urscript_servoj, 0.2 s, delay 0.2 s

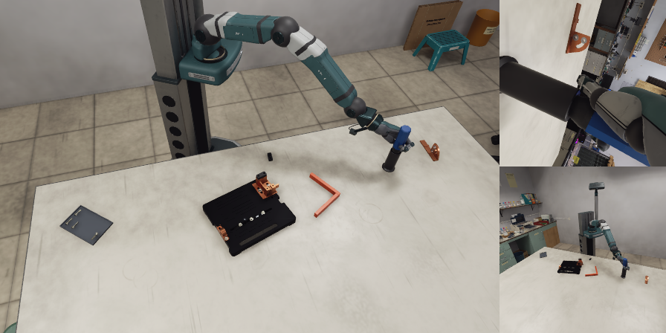R joints 15 68 61 -19 -74, 860 -247 118, 51 -74 -44, 82 57 0, 0, tips 64 97 78, 22 61 96, 5 51 87. Torso joints 606. Base. Camera 589 -1201 1047, -18 62 -76, 96 29 0
servoj([0.2667, 1.1926, 1.0676, -0.3293, -1.2842])
rq_move(255)
set_thumb([0.064, 0.097, 0.078])
set_index([0.022, 0.061, 0.096])
set_middle([0.005, 0.051, 0.087])
set_torso([0.606])
set_base([0.000, 0.000, 0.0000])

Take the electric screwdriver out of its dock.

servoj([0.2638, 1.2086, 1.0373, -0.3156, -1.2845])
set_thumb([0.065, 0.095, 0.080])
set_index([0.022, 0.055, 0.090])
set_middle([0.005, 0.046, 0.079])
set_base([0.000, 0.000, -0.0002])
